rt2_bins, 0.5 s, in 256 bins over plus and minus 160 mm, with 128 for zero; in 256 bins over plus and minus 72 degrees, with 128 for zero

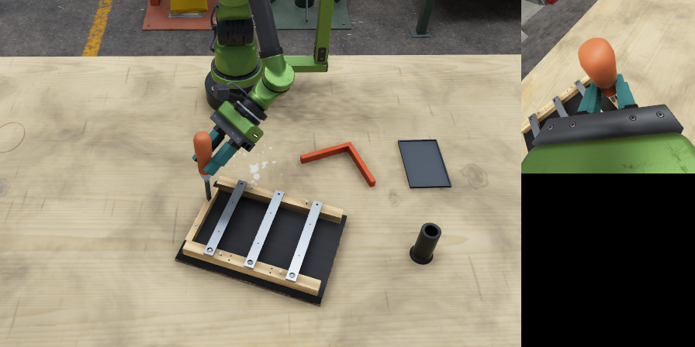R 382 -52 160, 50 -65 -57, -79 -61 0, 29. Camera 1101 52 983, -64 1 -77, 1 100 0

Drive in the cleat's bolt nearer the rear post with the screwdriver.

0 127 128 126 128 128 128 255
